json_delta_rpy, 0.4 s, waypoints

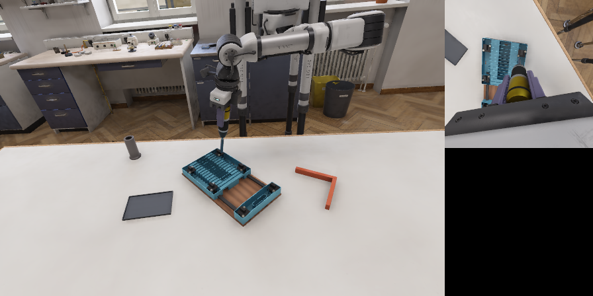R 591 -218 201, -14 -16 -98, -90 42 6, 33. Base. Camera 1264 -155 573, -81 -9 -58, -5 100 -8

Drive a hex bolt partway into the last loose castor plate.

{"arm": {"position": {"x": -12.1, "y": -7.6, "z": -11.2}, "rotation": {"roll": -0.8, "pitch": -2.6, "yaw": 0.0}, "grip": 0.22}, "base": {"forward": 0.0, "left": -0.1, "turn_left": 0.0}}
